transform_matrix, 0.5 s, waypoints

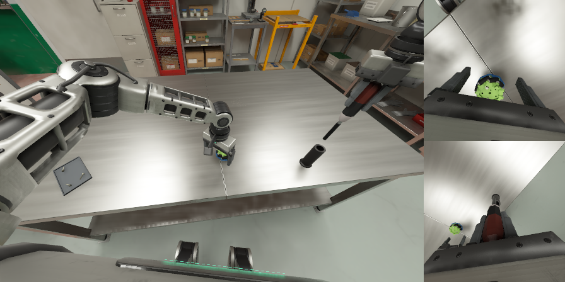R 489 -375 286, 0 0 -100, -47 -88 0, 30. L 440 10 50, 0 0 -100, 54 84 0, 100. Base. Head 5 50. Camera 117 7 525, 64 6 -77, 9 -100 0
right matrix: 0.881 -0.473 -0.001 0.489 -0.473 -0.881 0.002 -0.375 -0.002 -0.001 -1.000 0.286; gripper: 0.030
left matrix: -0.839 0.544 -0.001 0.440 0.544 0.839 0.000 0.010 0.001 0.000 -1.000 0.050; gripper: 0.100
base: 0.000 0.000 0.000
head: 0.088 0.874

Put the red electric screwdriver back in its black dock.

right matrix: 0.881 -0.473 0.000 0.468 -0.473 -0.881 0.000 -0.365 0.000 0.000 -1.000 0.266; gripper: 0.020
